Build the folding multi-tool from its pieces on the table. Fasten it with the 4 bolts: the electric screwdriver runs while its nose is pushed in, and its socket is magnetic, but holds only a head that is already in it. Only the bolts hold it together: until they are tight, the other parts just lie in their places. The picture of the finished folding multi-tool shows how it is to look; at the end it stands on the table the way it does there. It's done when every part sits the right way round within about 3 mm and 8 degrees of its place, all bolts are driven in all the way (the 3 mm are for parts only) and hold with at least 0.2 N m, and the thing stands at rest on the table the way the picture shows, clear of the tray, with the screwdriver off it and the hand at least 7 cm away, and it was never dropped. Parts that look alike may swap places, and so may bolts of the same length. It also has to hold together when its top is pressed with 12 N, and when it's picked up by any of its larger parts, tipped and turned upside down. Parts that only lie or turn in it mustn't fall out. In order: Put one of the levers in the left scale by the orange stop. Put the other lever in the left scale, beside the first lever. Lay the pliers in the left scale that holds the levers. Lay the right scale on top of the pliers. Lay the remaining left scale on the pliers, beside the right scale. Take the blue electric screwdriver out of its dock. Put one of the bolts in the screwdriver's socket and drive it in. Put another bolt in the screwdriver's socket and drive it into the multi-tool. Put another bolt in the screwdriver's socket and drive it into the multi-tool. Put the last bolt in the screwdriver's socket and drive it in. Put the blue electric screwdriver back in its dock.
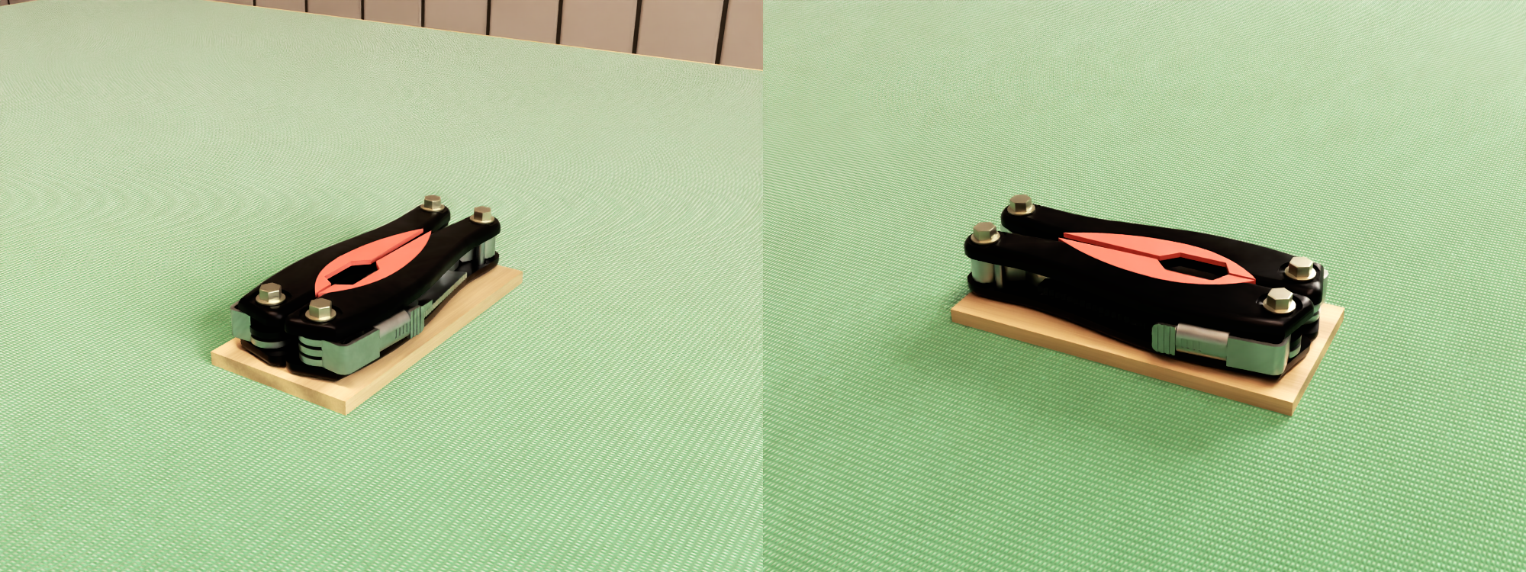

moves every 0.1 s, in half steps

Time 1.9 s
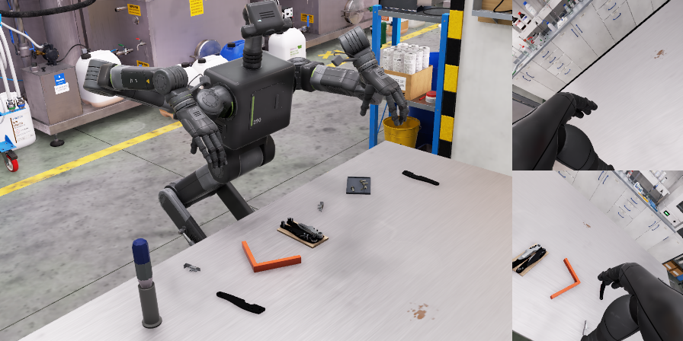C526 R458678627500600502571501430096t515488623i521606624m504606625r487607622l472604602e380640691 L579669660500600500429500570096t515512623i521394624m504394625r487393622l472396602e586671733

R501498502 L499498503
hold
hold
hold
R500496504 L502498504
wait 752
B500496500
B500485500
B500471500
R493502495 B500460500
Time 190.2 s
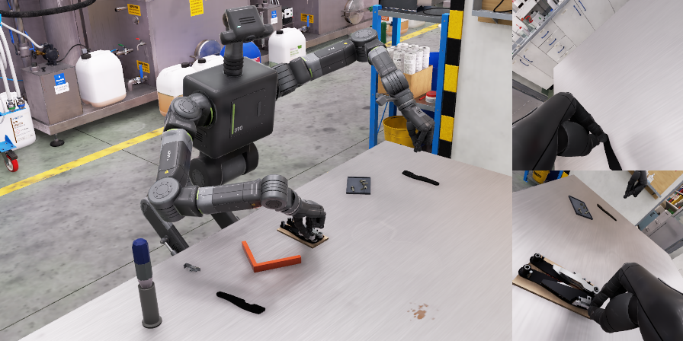C526 R524738620508599507580489559000t515540624i517549625m506545563r490543556l478542551e430706621 L618715702500600500429500570000t507451622i518457623m506456574r490459566l479461560e589654798

R496504502499506494500
R496506502497508495500
R496506502499506494500
R498504501
hold
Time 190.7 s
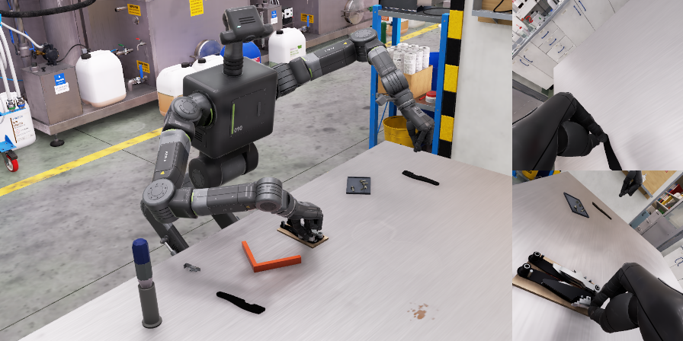C526 R524740620512599506582486555000t515540624i517549625m506545563r490543556l478542551e427708622 L618715702500600500429500570000t507451622i518457623m506456574r490459566l479461560e589654798

R501500502
R499502503i501495498
hold
R497502504
hold
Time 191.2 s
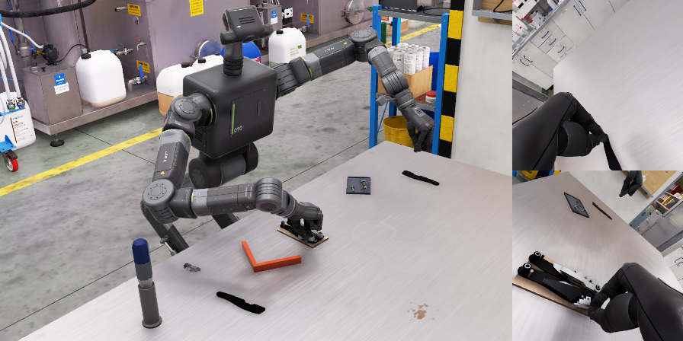C526 R523740620512599506582486555000t515540624i517549625m506545563r490543556l478542551e426708622 L618715702500600500429500570000t507451622i518457623m506456574r490459566l479461560e590654798

hold
R498502501
hold
hold
hold
hold
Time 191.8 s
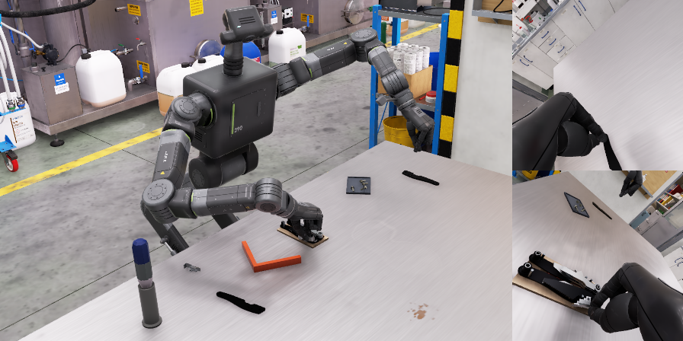C526 R523740620513599506582486555000t515540624i517549625m506545563r490543556l478542551e426708622 L618715702500600500429500570000t507451622i518457623m506456574r490459566l479461560e590654798

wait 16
Rt505514495
hold
hold
hold
hold
hold
hold
hold
hold
hold
R498502501500504504500
R500502500502512514500
R503500501506518522500
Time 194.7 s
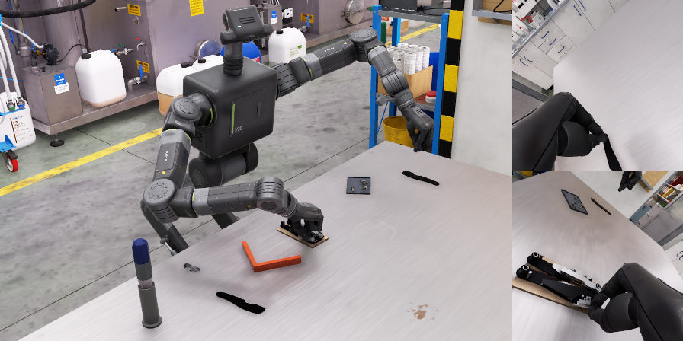C526 R523740620507600507586491551000t515540624i517549625m506545563r490543556l478542551e427707622 L618715702500600500429500570000t507451622i518457623m506456574r490459566l479461560e590654798

R503500501508522525500
R502500499508518521500
hold
hold
hold
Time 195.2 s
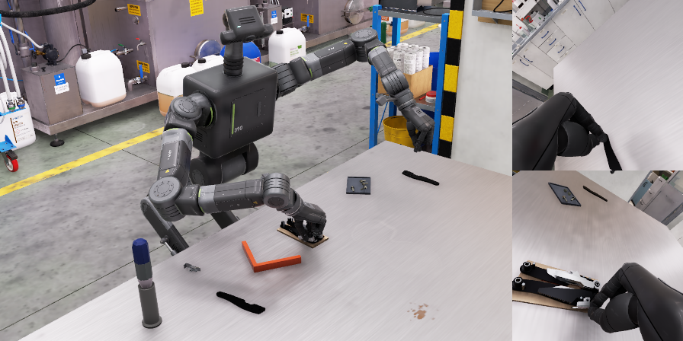C526 R523740620496599511591499542000t515540624i517548625m506545563r490543556l478542551e431706621 L618715702500600500429500570000t507451622i518457623m506456574r490459566l479461560e590654798

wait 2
Rt503509497i500497499
R498498501t501502500i500499500
Rt500499500i500501500
Rt501499500i500502501
Rt501499500i500503501
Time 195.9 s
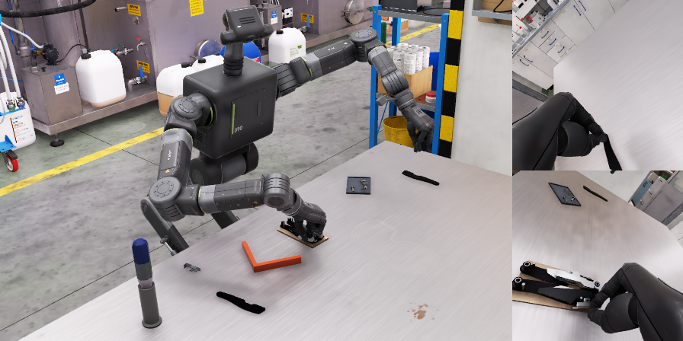C526 R524740620496599511591499542000t514537625i517548625m506545563r490543556l478542551e431706621 L618715702500600500429500570000t507451622i518457623m506456574r490459566l479461560e589654798

Rt501499499
Rt501493499i498513501m500499503r500499502l500499502
Rt501493499i498514501m500499506r500499504
Rt500495500i499508500r500497505l501498505
Rt500500501i499506500r500499506l500499503
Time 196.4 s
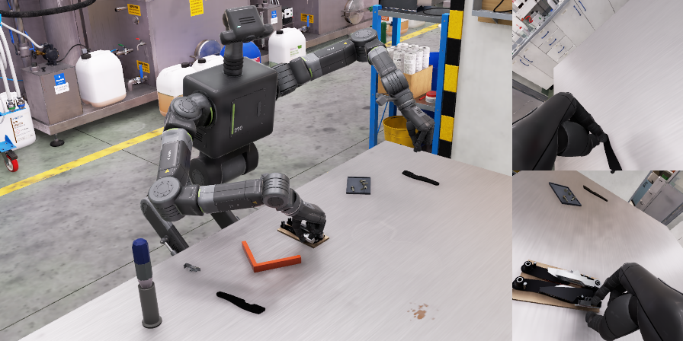C526 R523740620496599511591499542006t515530624i516558625m506544568r490541560l478541553e431706621 L618715702500600500429500570000t507451622i518457623m506456574r490459566l479461560e589654798

Rt500503501i499504500m500500502l501498504
R500498500t500504500m500500502r500500504l501498503
R497496499m500500502l501499503
R496496497m500500502r500500502
R495494498i499504501m500500502e498490496
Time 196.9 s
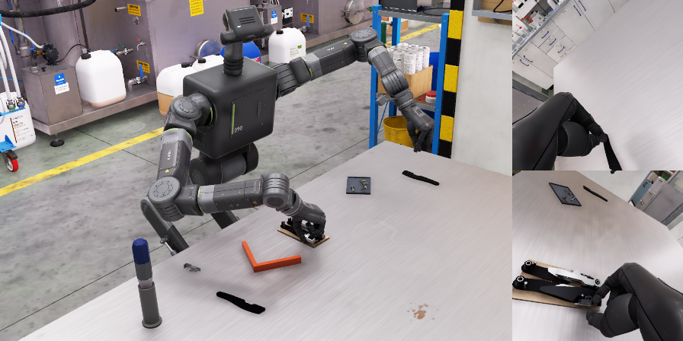C526 R523740620496599511591499542003t515534624i516559625m506544571r490540565l479539559e431706621 L618715702500600500429500570000t507451622i518457623m506456574r490459566l479461560e590654798

R497492499i499503501m500500502l500500501
R498492501m500500502
R496494502i500498500
R496492502m500500502
hold
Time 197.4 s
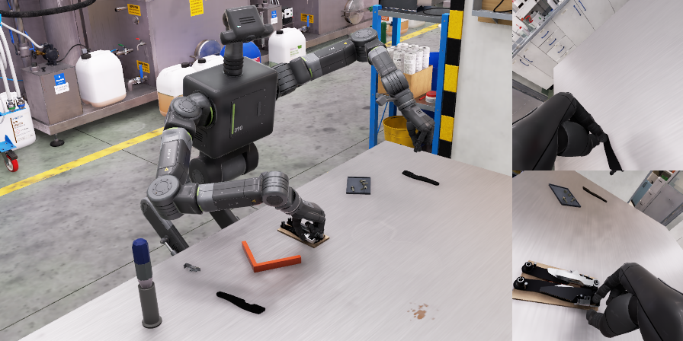C526 R523739620496599511591499542003t515534624i515561626m507544574r490540566l479539559e430704620 L618715702500600500429500570000t507451622i518457623m506456574r490459566l479461560e589654798

hold
Ri500499500
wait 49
Rt500499500i500502500
R500496500499500498500t500493500i500507500
R500492500500500496500t500487500i500513500
R502492504500502487500t500487500i499513500
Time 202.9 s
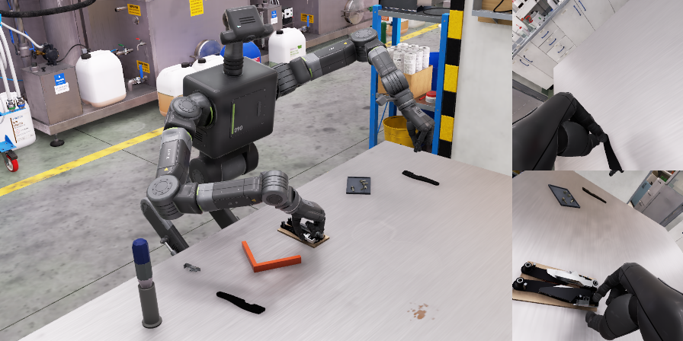C526 R523738619498599511591498542011t515529624i516565625m507544575r490540566l479539559e430704620 L618715702500600500429500570000t507451622i518457623m506456574r490459566l479461560e589654798

R503494507499502476500t500491500
R505498511500502469500
R505500511501502466500
R504504509500502469500
R503508505499502476500
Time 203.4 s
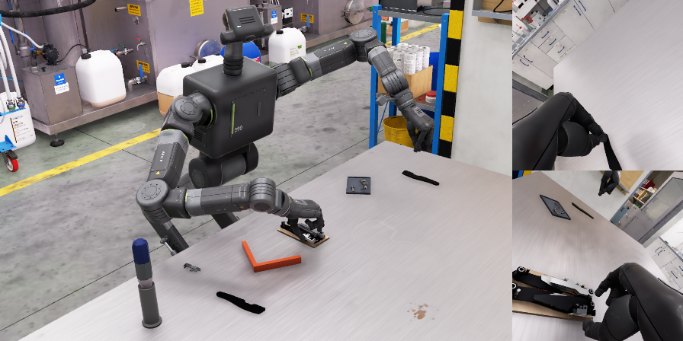C526 R525738622522597511588475540024t515520624i515574625m507544575r490540566l479539559e421709623 L618715702500600500429500570000t507451622i518457623m506456574r490459566l479461560e589654798

R503510505500502487500
R503510505
hold
R502498504
hold
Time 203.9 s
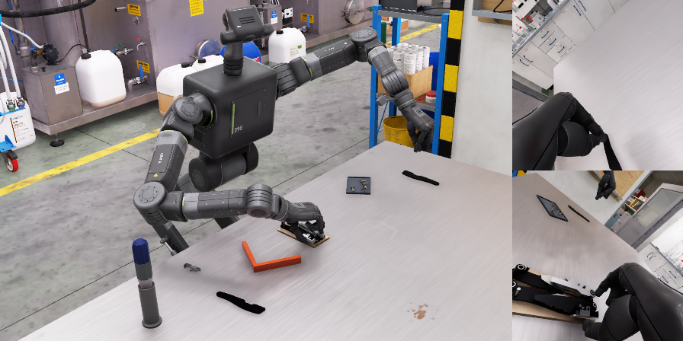C526 R526740622528595511587470539024t515519624i515574625m507544575r490540566l479539559e419711624 L618715702500600500429500570000t507451622i518457623m506456574r490459566l479461560e590654798

R502494504
hold
hold
R499496503
hold
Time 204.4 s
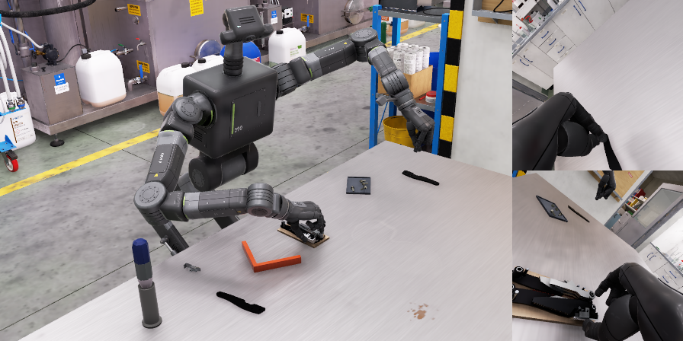C526 R527739623528595511587470539025t515519624i515574625m507544575r490540566l479539559e420711624 L618715702500600500429500570000t507451622i518457623m506456574r490459566l479461560e590654798

R499496503
R497498504
hold
R497500504
hold
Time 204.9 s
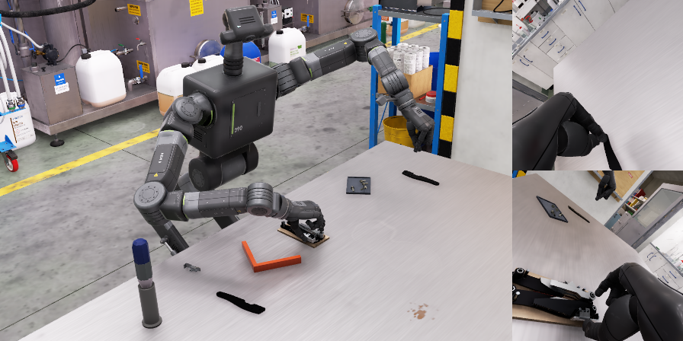C526 R527739623528595511587470539025t515519624i515574625m507544575r490540566l479539559e419711624 L618715702500600500429500570000t507451622i518457623m506456574r490459566l479461560e589654798

R500500500
R502498499
hold
R500496500
Rt500500501
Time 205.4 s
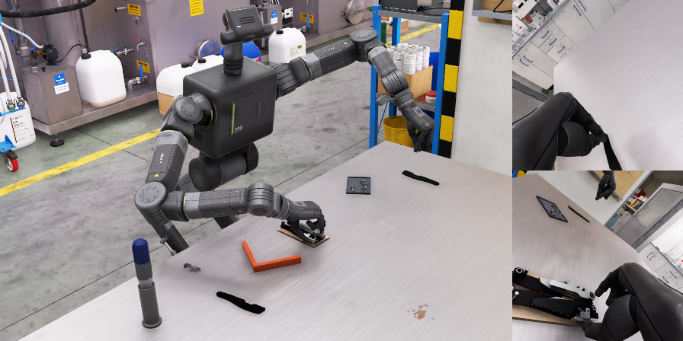C526 R527739623528595511587470539025t515519624i515574625m507544575r490540566l479539559e420711624 L618715702500600500429500570000t507451622i518457623m506456574r490459566l479461560e589654798

R498498501
R497500499
R495500498t500501500
R494500496
Rt500500499
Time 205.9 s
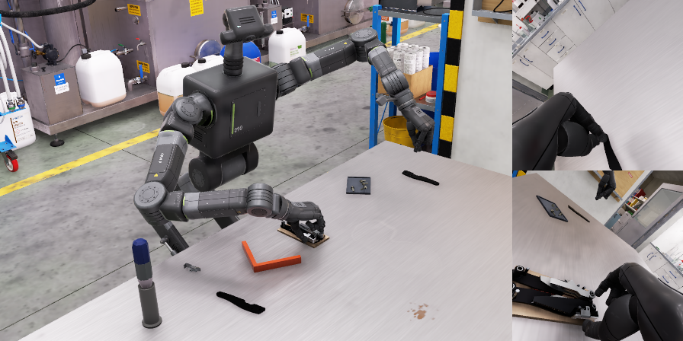C526 R526740622528595511587470540024t515519625i515574625m507544575r490540566l479539559e419711624 L618715702500600500429500570000t507451622i518457623m506456574r490459566l479461560e589654798

hold
R498498501
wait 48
R498496501
R498492501
R499482503
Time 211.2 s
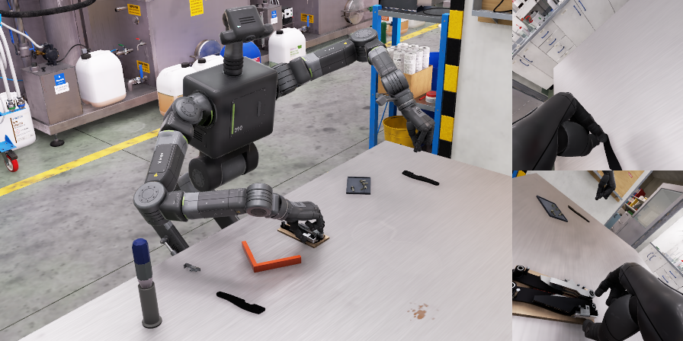C526 R526739622528595511587470539025t515519624i515574625m507544575r490540566l479539559e419711624 L618715702500600500429500570000t507451622i518457623m506456574r490459566l479461560e589654798

R499470503
R499460503
R498458501
R498464501
R499472503
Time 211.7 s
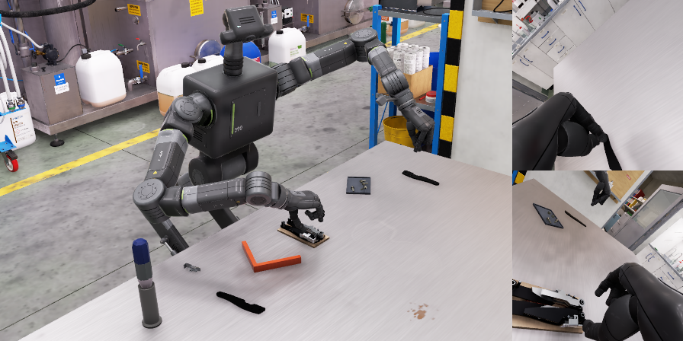C526 R526730622528595511587470539025t515519624i515574625m507544575r490540566l479539559e420708623 L618715702500600500429500570000t507451622i518457623m506456574r490459566l479461560e589654798

R499482503
hold
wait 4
Ri500501500
Rt500496501i500506501
Rt500486502i500516501
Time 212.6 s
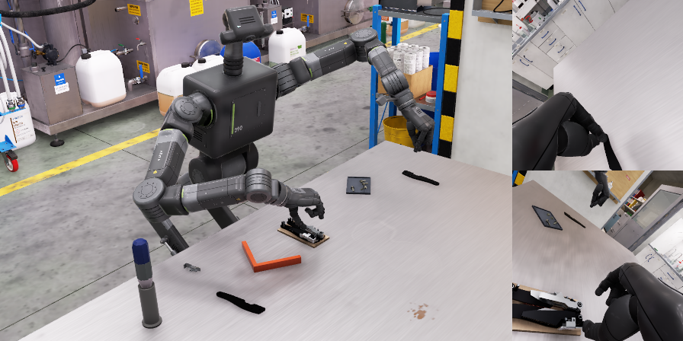C526 R526729623528595511587470539029t515517625i515578626m507544575r490540566l479539559e420707623 L618715702500600500429500570000t507451622i518457623m506456574r490459566l479461560e589654798

Rt500476500i500525499
Rt500475498i500523498
Rt500481497i500516497
hold
hold
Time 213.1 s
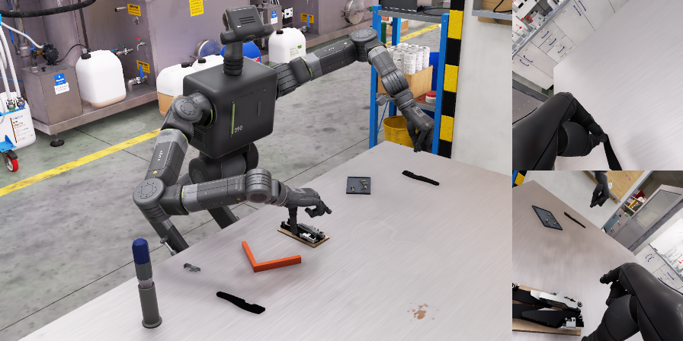C526 R526729623528595511587470539070t515488623i515602625m507544575r490540566l479539559e420707623 L618715702500600500429500570000t507451622i518457623m506456574r490459566l479461560e589654798

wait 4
Rt500501500i500499500
Rt500507502i500493501
Rt500512501i500489500
Rt500514500
Rt500512497
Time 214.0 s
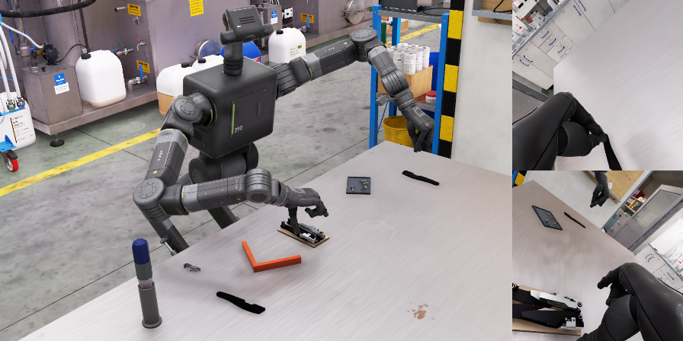C526 R526729623528595511587470539053t515499624i515590626m507544575r490540566l479539559e420707623 L618715702500600500429500570000t507451622i518457623m506456574r490459566l479461560e589654798

Rt500510492i500495491
Rt501512485i501489483
Rt501510485i501489483
Rt501511489i501491489
Rt501511495i501490497
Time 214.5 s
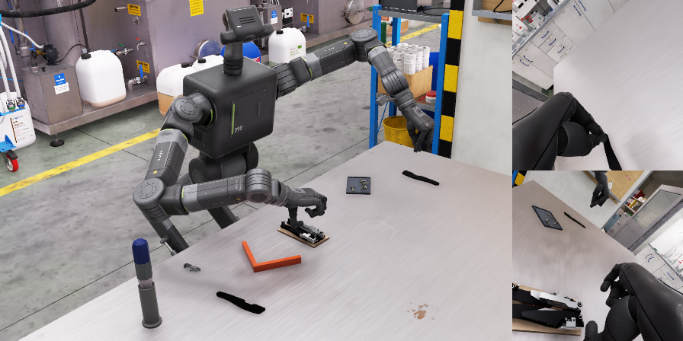C526 R526729623528595511587470539029t516516608i516577608m507544575r490540566l479539559e420707623 L618715702500600500429500570000t507451622i518457623m506456574r490459566l479461560e589654798

Rt501510499i501489500
Rt501510500i501488501
Ri502488500
Ri501495500
Rt501505500i501494500
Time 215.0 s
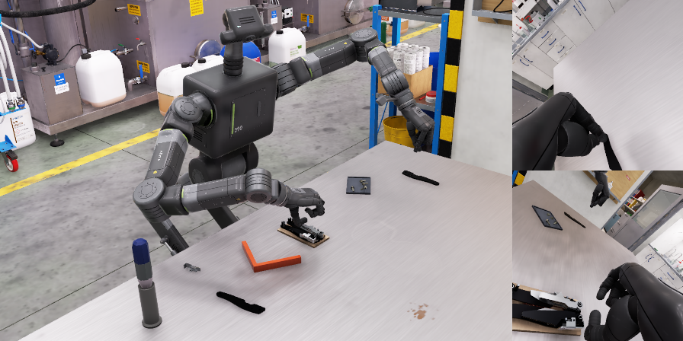C526 R526729623528595511587470539007t517529607i518560608m507544575r490540566l479539559e420707623 L618715702500600500429500570000t507451622i518457623m506456574r490459566l479461560e589654798

Rt500506500i500497500
Rt500501499i500498499
Rt500503497i501492496m500500498r500500499l500501499
Rt501509494i502487493m500500497r500500497l500500498
Rt502515491i503484490m500500497l501500497
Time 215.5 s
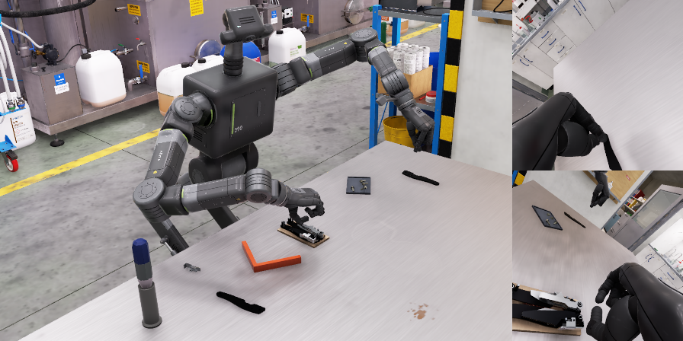C526 R526729623528595511587470539000t518536604i520552605m507544573r490541565l479539559e420707623 L618715702500600500429500570000t507451622i518457623m506456574r490459566l479461560e589654798

Rt500497502i498506503m500499500r500499500l501500500
Rt500499502m500499502r500500502l500500502
Rl500500502
Rt500500502
Rr500500501
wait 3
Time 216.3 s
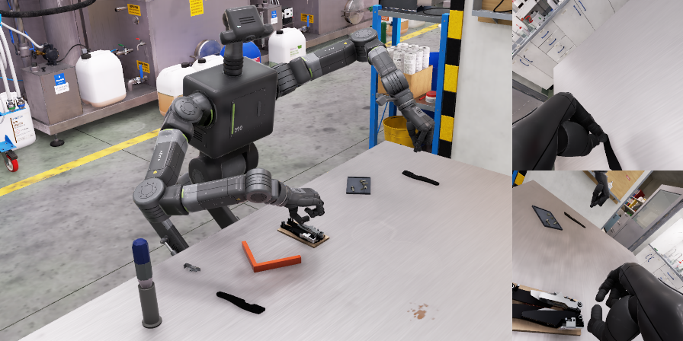C526 R526729623528595511587470539000t518537606i519557608m507543574r490540566l479539559e420707623 L618715702500600500429500570000t507451622i518457623m506456574r490459566l479461560e589654798

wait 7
R498498501499498498500
R497500499498494496500
R498506496497488495500
R497514495496482491500
R497520493492478488500
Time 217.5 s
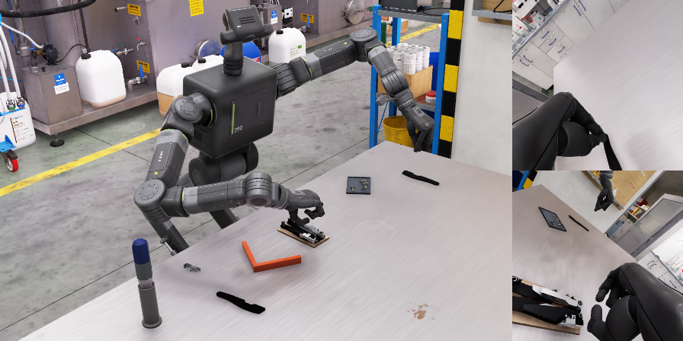C526 R526731622531595511582468547000t518537606i519557608m507543574r490540566l479539559e421709623 L618715702500600500429500570000t507451622i518457623m506456574r490459566l479461560e589654798

R497522493491474486500
R497524495491472486500
R497526495492474488500
R496524497493478490500
R497524499494482492500e510508502
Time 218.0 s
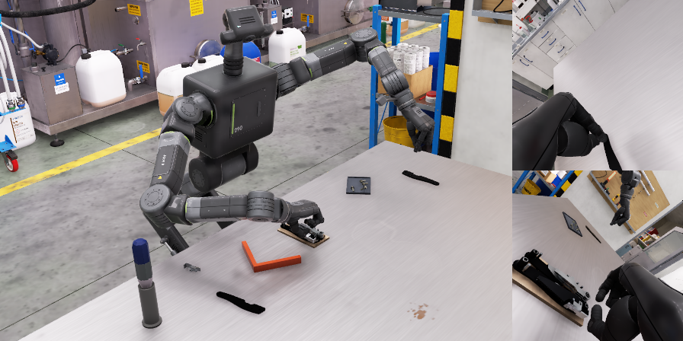C526 R526737620538592512566464565000t518537606i519557608m507543574r490540566l479539559e424713625 L618715702500600500429500570000t507451622i518457623m506456574r490459566l479461560e589654798

R497520499496490495500
R499512498497496499500
R498504501
hold
R498498501500500500500
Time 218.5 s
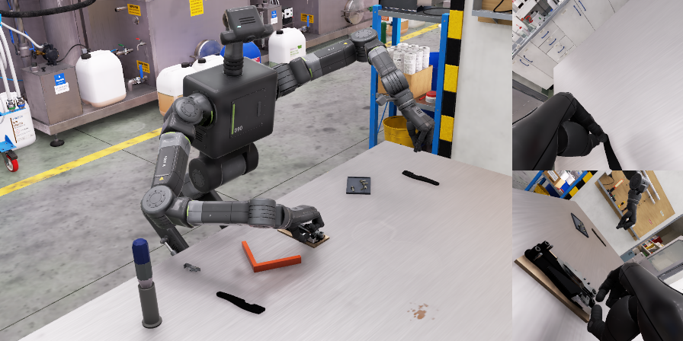C526 R526740620539591512562464569000t518537606i519557608m507543574r490540566l479539559e425714625 L618715702500600500429500570000t507451622i518457623m506456574r490459566l479461560e590654798

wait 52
R498500501
R500504500
R499510498
R498512501
R496510502
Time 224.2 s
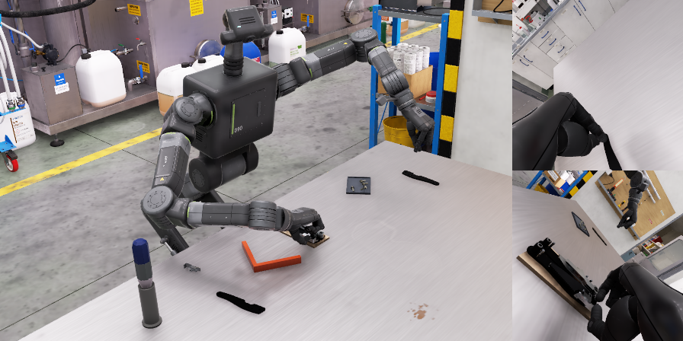C526 R526742619539591512562464569000t518537606i519557608m507543574r490540566l479539559e425715625 L618715702500600500429500570000t507451622i518457623m506456574r490459566l479461560e590654798

R499504503
hold
hold
R498498501t500502500i500498500
Rt500505500i501495500
hold
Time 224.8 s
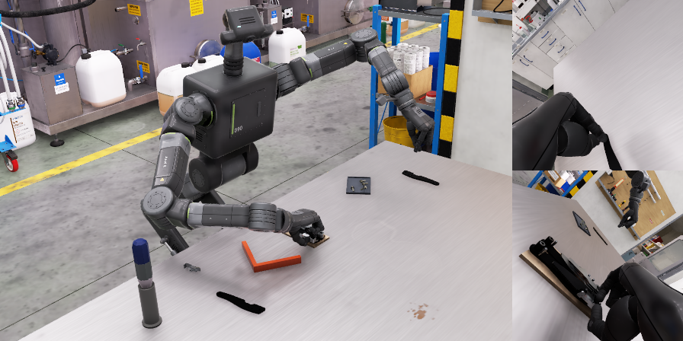C526 R526743620539591512562464569000t518538606i519556608m507543574r490540566l479539559e425715626 L618715702500600500429500570000t507451622i518457623m506456574r490459566l479461560e589654798

Rt500504500i501495500
Rt500500499i500499499
Rt500502498i500498498m500500498r500500498l500500499
Rt501504496i501496496m500500497r500500497l500500497
Ri501496497m500500497l501500497
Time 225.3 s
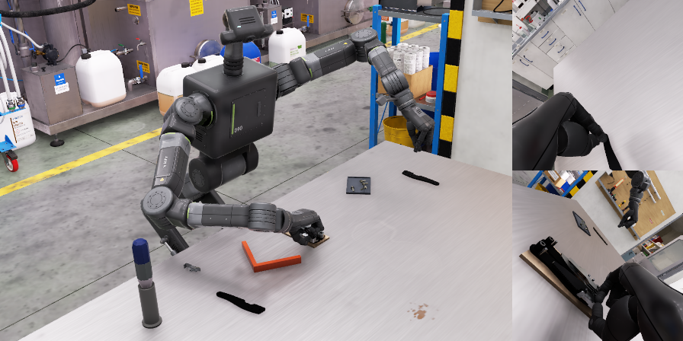C526 R526743620539591512562464569000t518540606i519553607m507543572r490540565l479539558e425715626 L618715702500600500429500570000t507451622i518457623m506456574r490459566l479461560e590654798

Rt501505497m500500497r500500497
Ri500496498m500500497r500500497l501501497
Rm500500497
Rm500500497r500500497
Rm500500497r500500497l500500498
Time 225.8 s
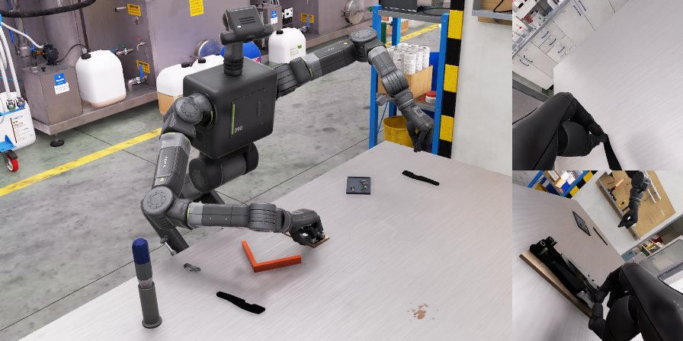C526 R526743620539591512562464569000t518540606i519553607m507543568r490540560l480540554e425715626 L618715702500600500429500570000t507451622i518457623m506456574r490459566l479461560e590654798

Rm500500497
Rm500500497r500501497l500501498
Rl500501499
Rm500501498
Rr499501499l499501499
hold
Rm500501499r499501499
Rr500502499
hold
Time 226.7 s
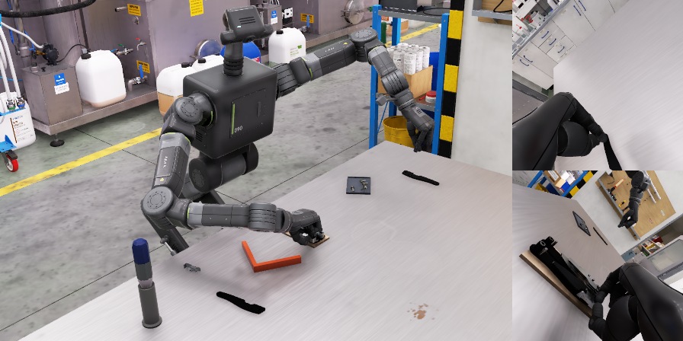C526 R526743620539591512562464569000t518540606i519553607m507545562r490543556l478542551e425715626 L618715702500600500429500570000t507451622i518457623m506456574r490459566l479461560e590654798

hold
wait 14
R498498501498502496500
R496496502495508494500
R495496503492512493500
R495494504490514494500i501495497
